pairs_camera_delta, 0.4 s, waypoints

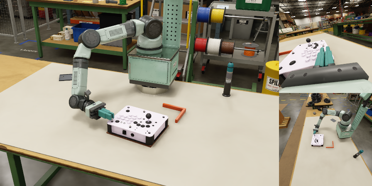R -137 108 1440, 78 28 -55, -62 32 -71, 6. Camera 829, 0 -89 -45

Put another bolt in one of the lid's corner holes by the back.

position x=-1 y=+2 z=+0 rotation rx=+0.1 ry=+0.0 rz=+0.1 grip=-6
